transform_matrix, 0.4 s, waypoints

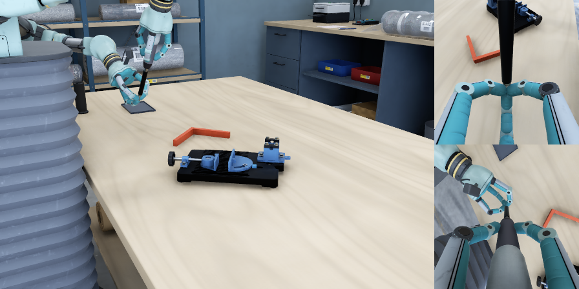R 452 83 254, -12 41 -90, 49 -76 -42, 21, tips 0 -19 146, 15 11 146, -15 8 145. L 432 148 107, 24 -74 -62, -72 -57 40, 1, tips 0 8 133, 8 -5 133, -7 -4 132. Base. Camera 49 -1140 438, 43 84 -34, 89 -46 -1
right matrix: 0.861 0.494 -0.122 0.452 0.497 -0.763 0.414 0.083 0.111 -0.417 -0.902 0.254; gripper: 0.021; thumb: 0.000 -0.019 0.146; index: 0.015 0.011 0.146; middle: -0.015 0.008 0.145
left matrix: 0.648 -0.721 0.243 0.432 -0.352 -0.568 -0.744 0.148 0.675 0.397 -0.622 0.107; gripper: 0.001; thumb: 0.000 0.008 0.133; index: 0.008 -0.005 0.133; middle: -0.007 -0.004 0.132
base: 0.000 0.000 0.000

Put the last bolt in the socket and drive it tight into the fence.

right matrix: 0.861 0.494 -0.120 0.454 0.496 -0.764 0.412 0.080 0.112 -0.414 -0.903 0.263; gripper: 0.006; thumb: 0.001 0.005 0.133; index: -0.014 -0.010 0.122; middle: 0.014 -0.006 0.125
left matrix: 0.649 -0.721 0.244 0.432 -0.352 -0.568 -0.744 0.148 0.675 0.397 -0.622 0.108; gripper: 0.000; thumb: 0.000 0.000 0.127; index: -0.003 0.004 0.123; middle: 0.003 0.002 0.124
